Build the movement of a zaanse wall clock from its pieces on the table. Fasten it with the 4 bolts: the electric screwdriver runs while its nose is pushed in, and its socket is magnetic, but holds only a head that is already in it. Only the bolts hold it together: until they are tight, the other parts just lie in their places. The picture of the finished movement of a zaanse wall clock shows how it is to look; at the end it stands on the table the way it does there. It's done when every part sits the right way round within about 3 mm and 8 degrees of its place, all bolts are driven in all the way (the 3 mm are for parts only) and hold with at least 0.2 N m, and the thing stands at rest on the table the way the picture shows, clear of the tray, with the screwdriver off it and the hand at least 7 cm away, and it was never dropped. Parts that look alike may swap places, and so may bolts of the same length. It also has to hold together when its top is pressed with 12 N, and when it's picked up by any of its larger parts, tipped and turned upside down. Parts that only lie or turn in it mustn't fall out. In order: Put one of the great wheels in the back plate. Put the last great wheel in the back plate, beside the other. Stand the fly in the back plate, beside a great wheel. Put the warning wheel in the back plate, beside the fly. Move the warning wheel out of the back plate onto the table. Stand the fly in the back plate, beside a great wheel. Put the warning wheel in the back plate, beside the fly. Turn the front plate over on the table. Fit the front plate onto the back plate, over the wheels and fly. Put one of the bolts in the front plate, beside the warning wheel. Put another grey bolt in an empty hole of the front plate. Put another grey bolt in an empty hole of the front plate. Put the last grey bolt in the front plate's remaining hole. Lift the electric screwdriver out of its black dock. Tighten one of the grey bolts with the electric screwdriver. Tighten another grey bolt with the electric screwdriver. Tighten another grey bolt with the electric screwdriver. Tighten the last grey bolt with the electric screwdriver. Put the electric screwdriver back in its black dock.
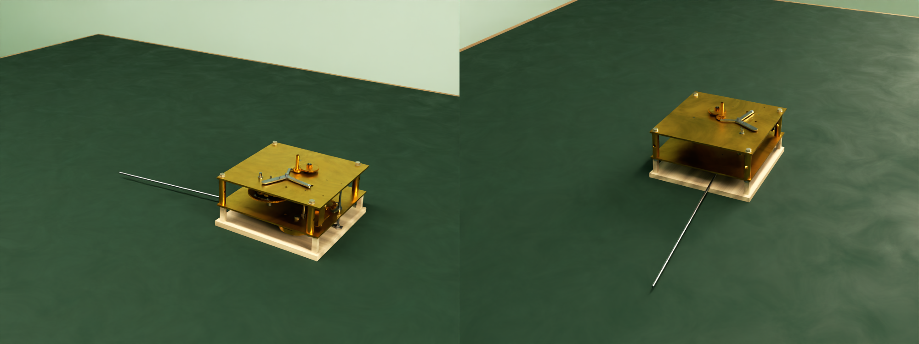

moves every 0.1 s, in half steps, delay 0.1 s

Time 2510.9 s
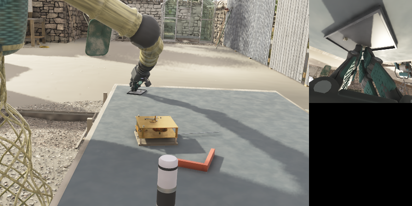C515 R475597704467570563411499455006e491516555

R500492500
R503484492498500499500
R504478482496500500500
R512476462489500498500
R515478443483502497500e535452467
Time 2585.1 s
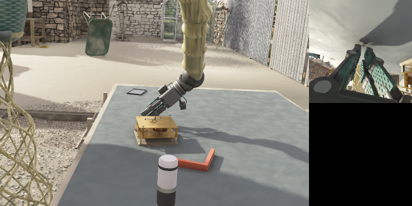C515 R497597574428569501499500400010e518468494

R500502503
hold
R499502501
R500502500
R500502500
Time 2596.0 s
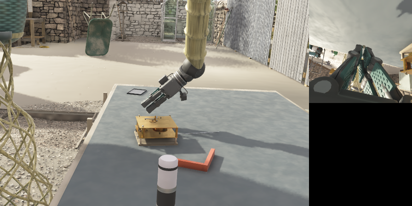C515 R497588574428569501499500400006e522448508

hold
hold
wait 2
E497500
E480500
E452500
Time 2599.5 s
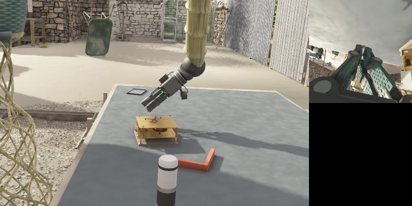C515 R498585573428570501495497400006e522446507

R516444476470526497500
R519450472463534496500
R521464468459538496500
R521480466457538496500
R523492466457540496500
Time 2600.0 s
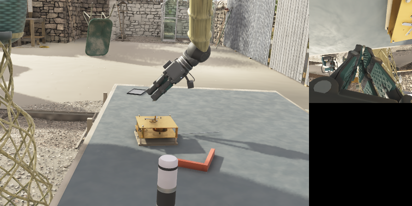C515 R503573566431573500467469411006e520431502

R523498464457542494500
R523500464457542492500
R523500464459542492500
R525498463459544492500
R525498463459544492500
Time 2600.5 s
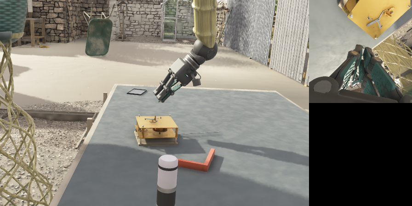C515 R509572556435576498435443449005e519422507

R523500464461544492500
R523500464461544494500
R523498466461544494500
R523498466461546492500
R523500466463546490500
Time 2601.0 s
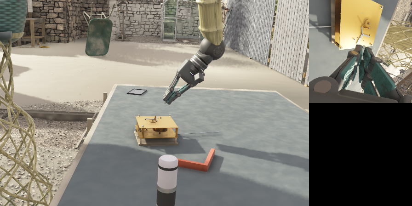C515 R516572545439579496421439505005e519415515

R521500464463546492500
R523500464463546492500
R523500464463546492500
R523498464465546491500
R523498464465548489500
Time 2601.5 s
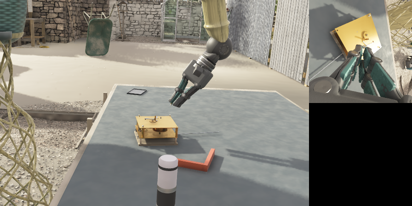C515 R523572535443582494431457558005e518411525

R523498464465548489500
R523500466467546489500
R521502468469544491500
R519504470473542491500
R516512474477534492500
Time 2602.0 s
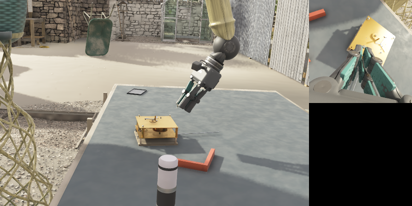C515 R529572525448585492464487592005e517411535

R510522483483522494500
R505530491492512497500
R502536498
R500534498
R498530498500500498500
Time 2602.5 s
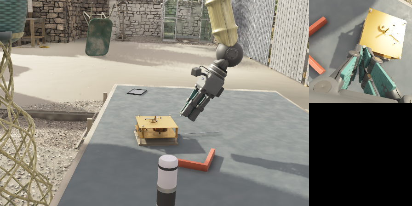C515 R532579521449586491482500598005e518418538

R498522502
R498514500
R498504500500500500500
R498500500
hold
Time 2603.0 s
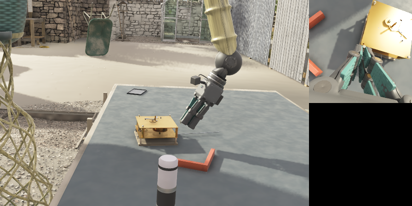C515 R532585521450586491482500598005e519422538

hold
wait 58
R496500502500500498500
R492502503
R490502501502500496500
R488502501501500494500
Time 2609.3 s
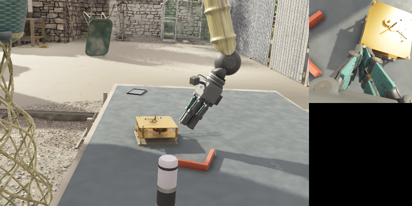C515 R532585521450586491482500598005e519422539

R488502501501500494500
R490502503
R494502503500500498500
R496500500
hold
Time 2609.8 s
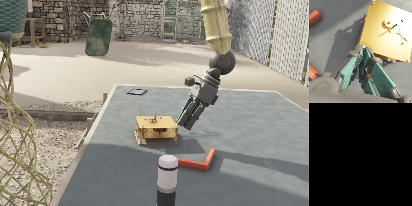C515 R529586521454588492482500598005e519421538

hold
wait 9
R498500500
hold
R498502502
hold
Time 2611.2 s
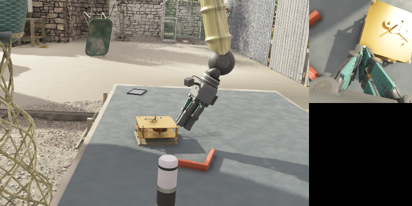C515 R529586521454588492482500598005e519421538

R500502500
hold
R498502500
hold
R498498500
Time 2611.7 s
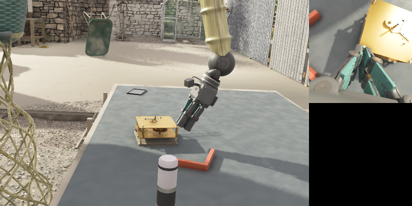C515 R529587521454588491482500598005e519422538

hold
hold
hold
hold
hold
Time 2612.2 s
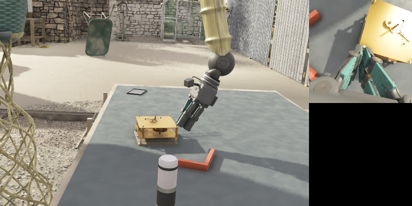C515 R529587521454588492482500598005e519421538

hold
hold
hold
hold
hold
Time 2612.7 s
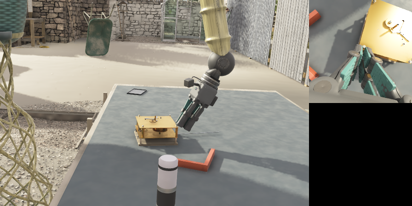C515 R529587521454588492482500598005e519421538

hold
hold
R500500502
hold
hold
hold
R498502500
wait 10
R498500498500500496500
R497496494
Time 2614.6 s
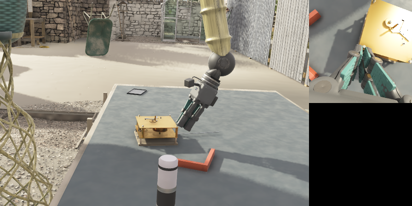C515 R529587521454588491482500598005e519422538

R497496494500498496500
hold
R500500500500500500500
R500500500
hold
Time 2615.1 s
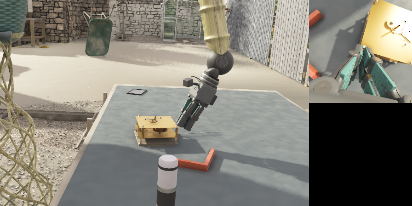C515 R529587520456589491482501598005e519420538

hold
R498498500
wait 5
R498500500500502500500
R500500500498504500500
R500500498
